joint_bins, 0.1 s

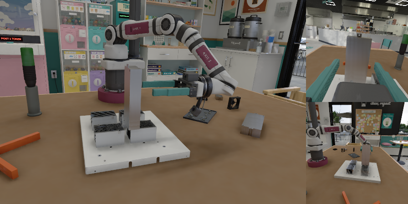R joints -23 76 58 -125 143 81, 453 -35 163, -10 -100 0, -100 10 0, 75. Camera 949 -277 298, -85 43 -30, 43 90 5

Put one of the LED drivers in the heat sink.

129 128 130 129 126 131 240
